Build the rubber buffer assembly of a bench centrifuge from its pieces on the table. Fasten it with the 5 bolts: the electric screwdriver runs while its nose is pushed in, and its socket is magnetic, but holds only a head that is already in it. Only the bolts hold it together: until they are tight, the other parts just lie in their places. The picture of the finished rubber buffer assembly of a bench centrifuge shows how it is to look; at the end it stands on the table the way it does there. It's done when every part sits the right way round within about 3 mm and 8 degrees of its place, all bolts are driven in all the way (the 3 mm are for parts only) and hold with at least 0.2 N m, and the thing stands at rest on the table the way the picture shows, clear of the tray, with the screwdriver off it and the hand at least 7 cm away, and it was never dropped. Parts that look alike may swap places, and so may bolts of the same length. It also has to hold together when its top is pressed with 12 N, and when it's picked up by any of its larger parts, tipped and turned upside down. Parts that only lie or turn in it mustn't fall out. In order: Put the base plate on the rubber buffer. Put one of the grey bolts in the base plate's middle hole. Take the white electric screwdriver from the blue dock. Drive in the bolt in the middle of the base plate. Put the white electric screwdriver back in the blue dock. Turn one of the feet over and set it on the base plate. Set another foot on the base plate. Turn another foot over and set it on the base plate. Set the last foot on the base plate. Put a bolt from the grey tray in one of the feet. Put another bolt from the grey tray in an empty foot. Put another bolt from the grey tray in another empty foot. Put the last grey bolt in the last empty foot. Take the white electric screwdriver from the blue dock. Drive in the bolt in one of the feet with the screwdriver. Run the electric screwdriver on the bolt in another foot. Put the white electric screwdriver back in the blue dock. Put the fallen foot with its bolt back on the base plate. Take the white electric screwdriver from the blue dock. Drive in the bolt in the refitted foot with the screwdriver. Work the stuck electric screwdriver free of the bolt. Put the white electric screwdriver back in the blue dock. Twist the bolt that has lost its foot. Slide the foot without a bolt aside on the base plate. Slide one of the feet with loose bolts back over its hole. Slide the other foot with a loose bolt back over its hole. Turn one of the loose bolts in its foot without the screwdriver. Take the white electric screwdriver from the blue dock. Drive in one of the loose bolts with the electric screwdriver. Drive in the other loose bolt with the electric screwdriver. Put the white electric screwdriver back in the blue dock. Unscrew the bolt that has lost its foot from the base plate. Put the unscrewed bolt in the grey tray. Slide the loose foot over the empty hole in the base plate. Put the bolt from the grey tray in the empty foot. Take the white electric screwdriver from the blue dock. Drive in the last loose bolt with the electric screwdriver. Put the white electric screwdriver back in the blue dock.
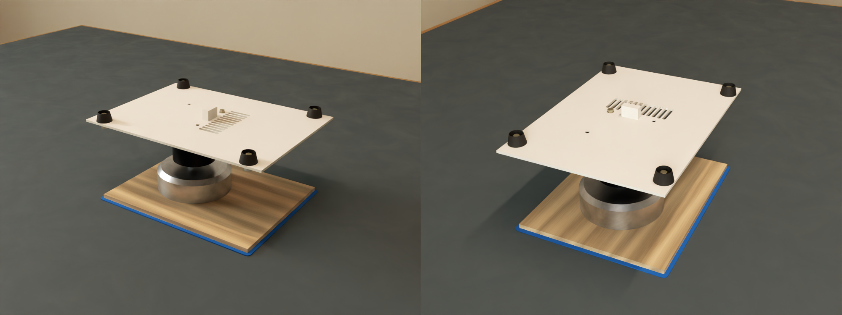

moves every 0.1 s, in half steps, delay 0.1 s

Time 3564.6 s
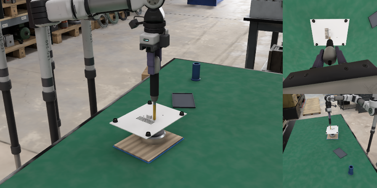C524 R507602520500600499549500587034e420557542

R500498500500538500500
R500498500500528500500
hold
R502500501
hold
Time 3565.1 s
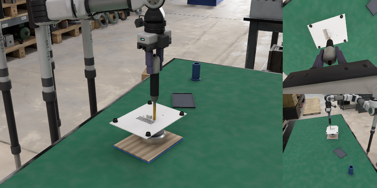C524 R507602520500600499566500575034e420557542

R502502501
R500502500
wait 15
R498500499
R498500499500502500500
R498498499500514500500
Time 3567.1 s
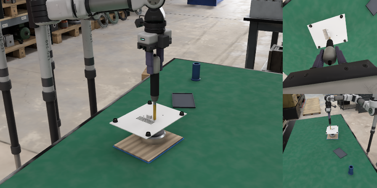C524 R507602520500600499566500575034e420557542

R500498500500528500500
R500498500500536500500
R500496500500536500500
R499498502500524500500
hold
